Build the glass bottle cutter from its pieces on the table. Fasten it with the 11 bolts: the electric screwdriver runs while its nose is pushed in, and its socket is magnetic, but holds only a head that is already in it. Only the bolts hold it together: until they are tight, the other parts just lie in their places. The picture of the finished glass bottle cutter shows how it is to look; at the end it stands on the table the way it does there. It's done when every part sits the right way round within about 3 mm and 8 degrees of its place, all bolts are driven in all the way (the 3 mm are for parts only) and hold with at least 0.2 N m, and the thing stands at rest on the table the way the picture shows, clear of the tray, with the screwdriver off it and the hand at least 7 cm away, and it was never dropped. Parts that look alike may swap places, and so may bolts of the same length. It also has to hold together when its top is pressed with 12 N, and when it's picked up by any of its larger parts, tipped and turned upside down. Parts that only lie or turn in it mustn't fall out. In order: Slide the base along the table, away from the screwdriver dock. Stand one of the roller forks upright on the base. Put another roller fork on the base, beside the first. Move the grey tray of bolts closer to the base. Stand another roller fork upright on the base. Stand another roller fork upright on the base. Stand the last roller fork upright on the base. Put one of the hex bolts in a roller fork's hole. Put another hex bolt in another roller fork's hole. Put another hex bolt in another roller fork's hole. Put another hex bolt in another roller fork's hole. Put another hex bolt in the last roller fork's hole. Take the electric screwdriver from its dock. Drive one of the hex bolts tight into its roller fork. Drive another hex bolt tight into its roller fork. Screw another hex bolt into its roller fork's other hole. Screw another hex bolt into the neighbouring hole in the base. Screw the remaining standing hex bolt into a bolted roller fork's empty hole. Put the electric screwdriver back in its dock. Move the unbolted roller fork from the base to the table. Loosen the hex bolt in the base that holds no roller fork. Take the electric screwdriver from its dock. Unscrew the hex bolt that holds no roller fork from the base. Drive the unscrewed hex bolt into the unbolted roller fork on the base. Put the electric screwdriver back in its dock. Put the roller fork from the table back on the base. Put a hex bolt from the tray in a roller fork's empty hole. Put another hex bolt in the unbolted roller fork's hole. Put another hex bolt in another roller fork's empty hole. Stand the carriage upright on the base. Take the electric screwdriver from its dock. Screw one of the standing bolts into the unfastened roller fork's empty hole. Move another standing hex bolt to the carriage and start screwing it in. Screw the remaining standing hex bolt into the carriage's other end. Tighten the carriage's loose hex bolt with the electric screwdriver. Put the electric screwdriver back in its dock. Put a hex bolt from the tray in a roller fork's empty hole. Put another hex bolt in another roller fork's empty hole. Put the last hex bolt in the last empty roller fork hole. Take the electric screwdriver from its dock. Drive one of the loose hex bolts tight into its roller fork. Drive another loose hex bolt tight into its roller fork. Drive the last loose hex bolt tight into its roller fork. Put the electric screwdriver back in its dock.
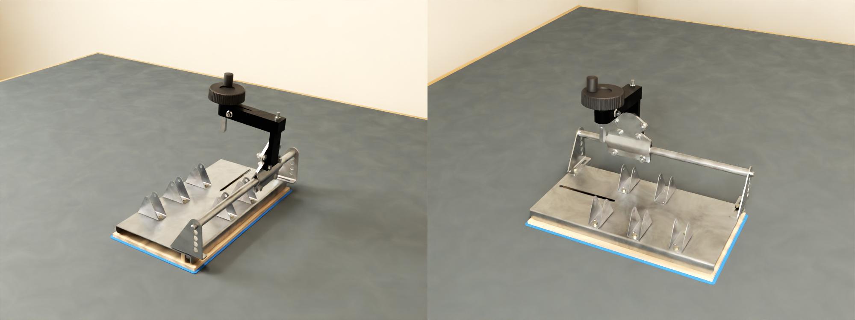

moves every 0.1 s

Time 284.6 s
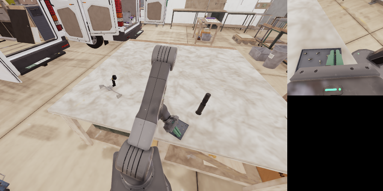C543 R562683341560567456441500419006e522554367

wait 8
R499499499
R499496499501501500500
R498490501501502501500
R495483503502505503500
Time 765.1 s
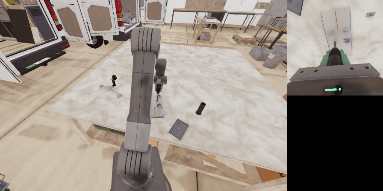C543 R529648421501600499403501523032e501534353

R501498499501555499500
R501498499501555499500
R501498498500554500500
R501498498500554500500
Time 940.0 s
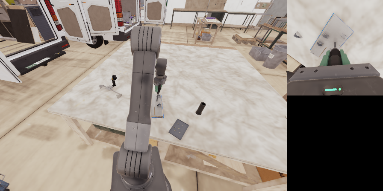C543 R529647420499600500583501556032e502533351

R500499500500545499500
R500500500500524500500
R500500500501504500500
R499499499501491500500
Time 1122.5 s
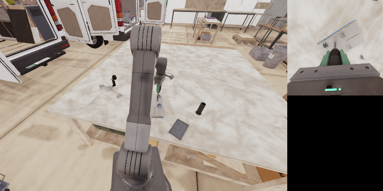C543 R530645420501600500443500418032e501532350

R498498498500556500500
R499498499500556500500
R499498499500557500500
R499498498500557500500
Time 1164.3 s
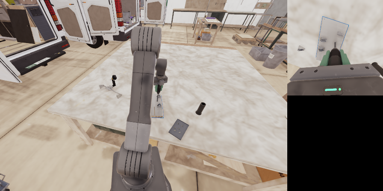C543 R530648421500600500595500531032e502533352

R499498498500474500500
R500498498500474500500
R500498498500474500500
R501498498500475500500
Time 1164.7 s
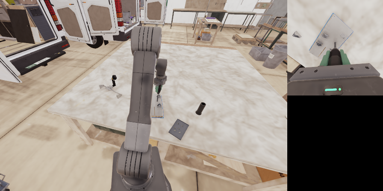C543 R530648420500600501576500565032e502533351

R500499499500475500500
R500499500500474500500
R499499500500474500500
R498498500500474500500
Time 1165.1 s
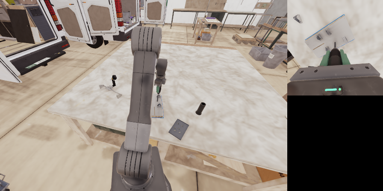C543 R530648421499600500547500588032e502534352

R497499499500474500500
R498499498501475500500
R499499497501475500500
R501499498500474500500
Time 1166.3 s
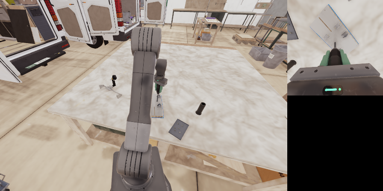C543 R529648420500600499421501561032e502534352

hold
hold
hold
hold
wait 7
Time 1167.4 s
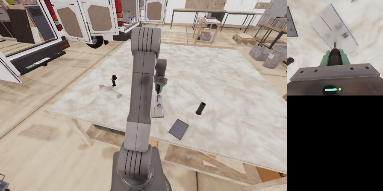C543 R529648420500600499419501559032e502534353

hold
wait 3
R499499499501497501500
R499498499501479501500
R498498499501460501500
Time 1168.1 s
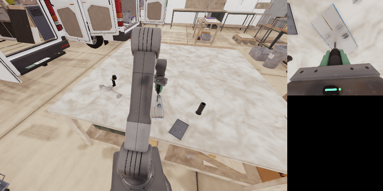C543 R529648420500600499413500549032e502534352

R499497499500451500500
R499497499500449501500
R499497499500449501500
R499497499500449501500
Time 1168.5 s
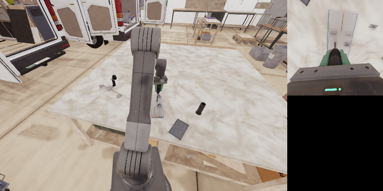C543 R529648420501600498403500477032e501534352

R499497499500449501500
R499497498500449501500
R499497498500449501500
R499497498500449501500
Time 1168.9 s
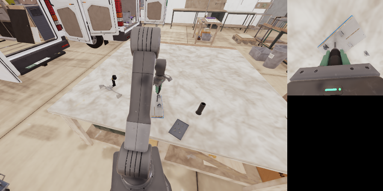C543 R529648420501600499437500422032e501534352

R499497499500449501500
R499497499500449500500
R499497499499448500500
R499497499499448500500
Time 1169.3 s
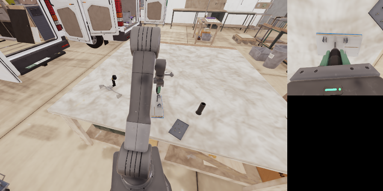C543 R529648420502600500517499401032e501533352

R500497499500449501500
R500497498500449501500
R500497498500449500500
R499497498500453500500
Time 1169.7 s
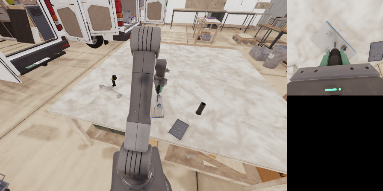C543 R529648420501600501580499440032e501533351

R499497499500470500500
hold
R499498499500498500500
hold
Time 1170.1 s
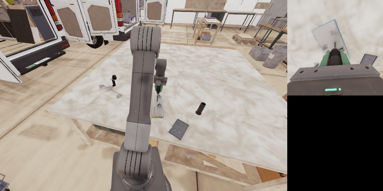C543 R529648420501600501593499463032e501533351

hold
hold
hold
hold
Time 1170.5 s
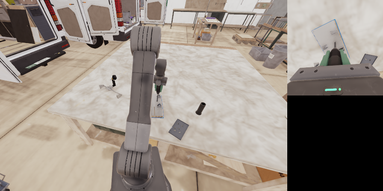C543 R529648420501600501593499464032e501533351

hold
hold
R500498499499500500500
hold
hold
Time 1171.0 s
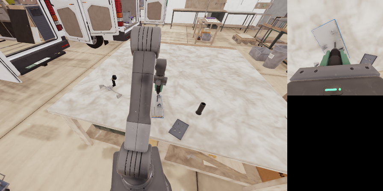C543 R529648420501600500593499464032e501533351

hold
hold
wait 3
R499497499
R499496499
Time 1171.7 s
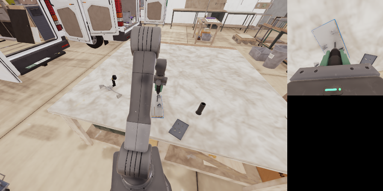C543 R529648420501600500593499463032e501533351

R500494499
R500493499
R500493499
R499494498
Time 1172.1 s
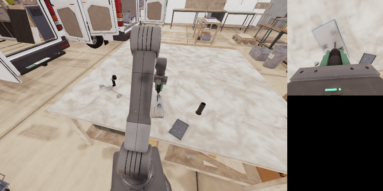C543 R530646420501600500593499463032e501532351

R498495496
R497496494
R497497493
R498497494
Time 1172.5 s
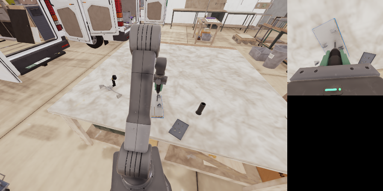C543 R529645419501600500593499463032e501531349

hold
hold
hold
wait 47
R499498499500507500500
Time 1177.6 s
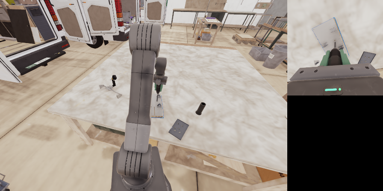C543 R529645418501600500593499463032e501531348

R499499499500527499500
R500499499500546499500
R500499499501555500500
R501498500501556500500
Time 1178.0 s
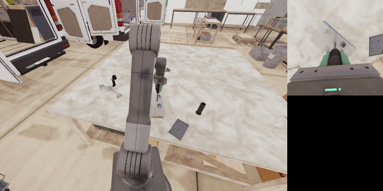C543 R529645418502600500567499425032e501531349

R500498500500556499500
R500498500499556499500
R499499499500556500500
R499499499501556500500
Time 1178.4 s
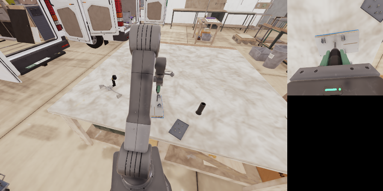C543 R529645418502600499490499401032e501532349

R499499499500556500500
R499499500500556500500
R500500500500557500500
R500499500500557500500
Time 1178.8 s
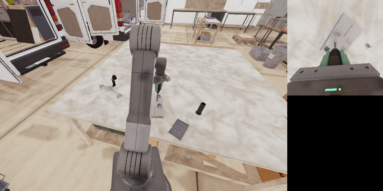C543 R529645419501600498414500449032e501532350

R500498499500556500500
R499498499500556499500
R498498500500556499500
R498498501500556500500
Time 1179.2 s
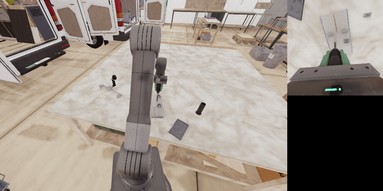C543 R529645419500600498404501529032e501532350

R499499500501556500500
R499499500501556500500
R499498500500556500500
R500498501500557500500
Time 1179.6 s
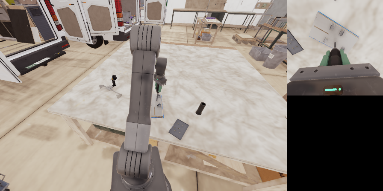C543 R528646419499600499457500590032e501532350

R500499500500557500500
R500499500500556500500
R500499500500556499500
R500499501500556499500
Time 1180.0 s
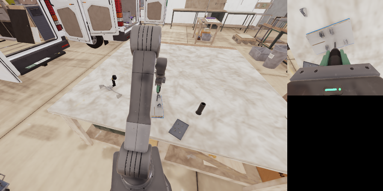C543 R529646420499600500538500593032e501532350

R499499500500556499500
R500499500501556500500
R500499500501556500500
R500498500500550500500
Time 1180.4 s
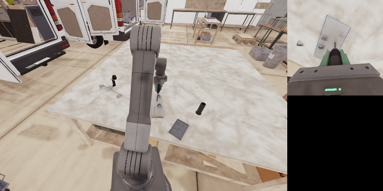C543 R529646420500600501594499535032e501532350

R500498500500529499500
hold
R499499499500501500500
hold
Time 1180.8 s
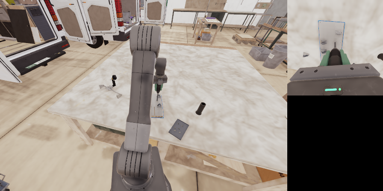C543 R529646421501600501600499510032e501533351

hold
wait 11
R500498498
R500499498
R500500498
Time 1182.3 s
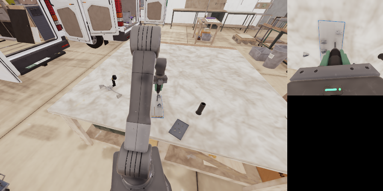C543 R529646420501600501600499510032e501533351

hold
R500500499
R500501499500495500500
R499501499500488500500
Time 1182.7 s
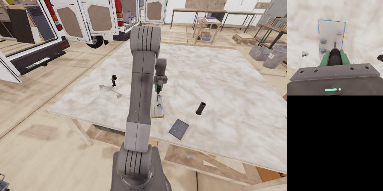C543 R529647420501600501599499513032e501533351

R499500499500482500500
R499499499500479500500
R499498499500476500500
R499498498500475500500
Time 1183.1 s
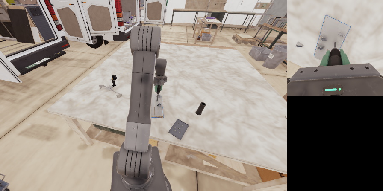C543 R529648420500600501589499546032e501533351

R499498498500474500500
R500498498500474500500
R501498498500475500500
R501498499500475500500
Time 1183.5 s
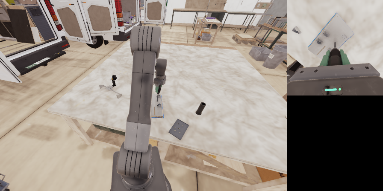C543 R529648420500600500565499576032e501533351

R500498499500474500500
R500499500500474500500
R499499499500474500500
R498499499500474500500
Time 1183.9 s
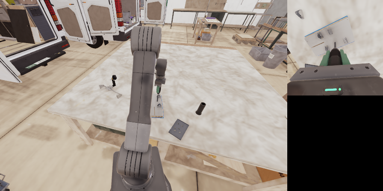C543 R529648420500600500532500595032e502533351

R498499498500475500500
R499499497500475500500
R500499497500474500500
R501499498499474500500
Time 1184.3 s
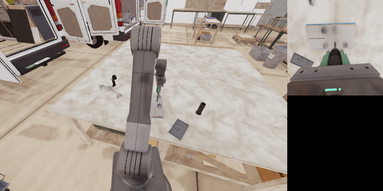C543 R529648420500600501499499600032e501533351

R501499499499474500500
R501499499499473500500
R500500499499468499500
R499500499499462499500
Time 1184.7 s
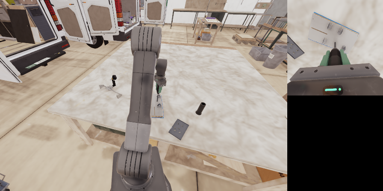C543 R529648420500600500451500587032e502533351

R499501499500458499500
R500502499500460500500
R500501499500475500500
hold
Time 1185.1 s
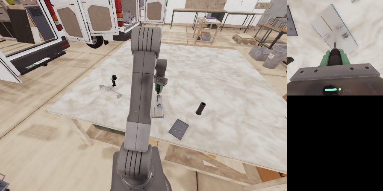C543 R530648420500600500418500557032e502534352

hold
hold
hold
hold
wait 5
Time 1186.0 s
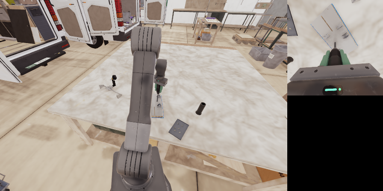C543 R529648420500600500418500557032e502534352

hold
hold
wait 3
R500500499500499500500
R500499499500485500500
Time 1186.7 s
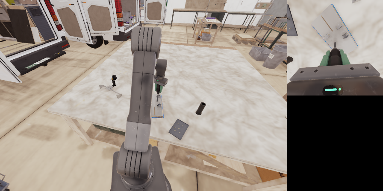C543 R530648420500600500416500555032e502534352

R500498499500465499500
R500498500500453499500
R500497500500450499500
R500497500500449500500
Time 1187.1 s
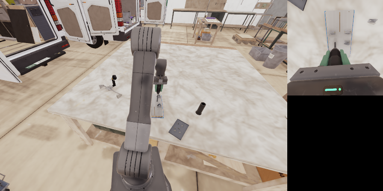C543 R530648420501600499400501490032e502534352

R500497499500449500500
R500497499501449499500
R500498499501449499500
R500498499500450500500
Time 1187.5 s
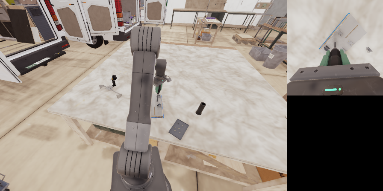C543 R530648420501600500434501425032e501533352

R500498499500450500500
R500498499501449500500
R499498500501449499500
R499498500500449499500
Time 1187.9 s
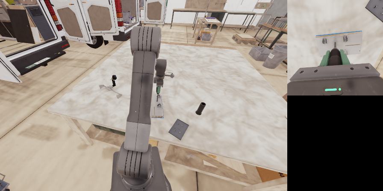C543 R530648420501600500503500400032e501533352

R499498499500449500500
R500497499500450500500
R500497499501450500500
R499497499500449500500
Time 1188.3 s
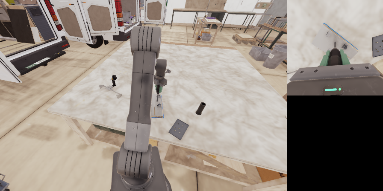C543 R530648420501600501570500429032e502533351

R499497498500450500500
R498497498500464500500
R499497499500484500500
hold
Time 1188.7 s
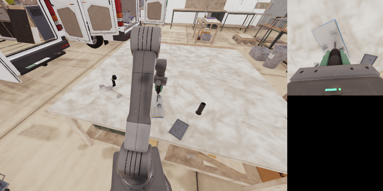C543 R529648420501600501593500464032e501533351

hold
hold
hold
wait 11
R500497498
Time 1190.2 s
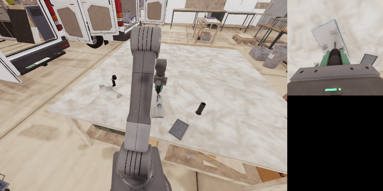C543 R529648420501600501593500463032e502533351

R500495498
R500494499
R500493499
R500493499
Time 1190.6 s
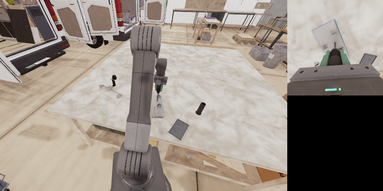C543 R530647420500600501593500463032e502532350

R499493498
R497495496
R497497495
R497498494
